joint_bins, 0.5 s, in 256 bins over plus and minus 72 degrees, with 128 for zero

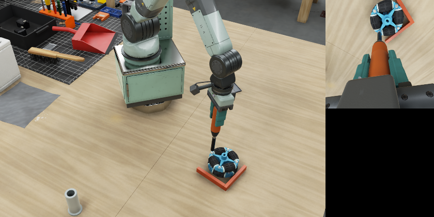R joints -19 30 2 109 -4 41 -68, 426 130 231, 0 -2 -100, 100 4 0, 33. Camera 1254 -290 1082, -72 20 -66, 27 96 0

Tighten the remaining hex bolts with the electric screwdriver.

129 129 128 129 129 126 127 63
